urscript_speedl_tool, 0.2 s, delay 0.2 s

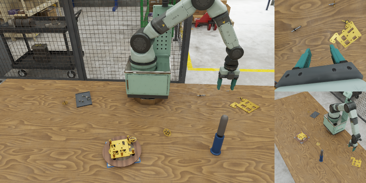R 485 680 1004, 0 100 0, 99 0 -10, 64. Camera 806, -2 57 82, 100 3 0

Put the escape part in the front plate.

speedl(in_tool([0.188, 0.088, 0.071, 0.00, 0.00, 0.00]), a=5)
rq_move(81)
